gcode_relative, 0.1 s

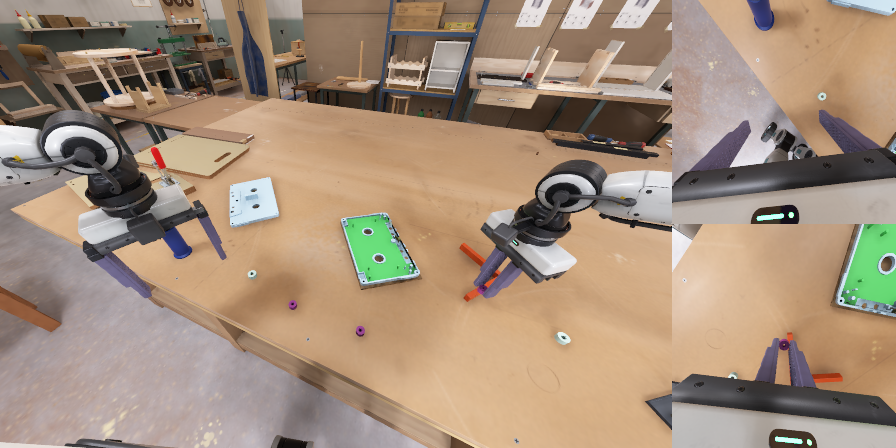R 456 -279 76, 0 0 -100, 93 36 0, 18. L 374 342 139, 1 0 -100, 72 -69 1, 128. Base. Camera 152 11 509, 72 9 -68, 13 -99 0

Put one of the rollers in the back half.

T1 G91 G1 X0.9 Y2.5 Z-0.6 A0.0 B0.0 C0.0 S12.9
T2 G91 G1 X-2.5 Y1.8 Z-0.4
M100 (base) -0.2 0.0 3.3
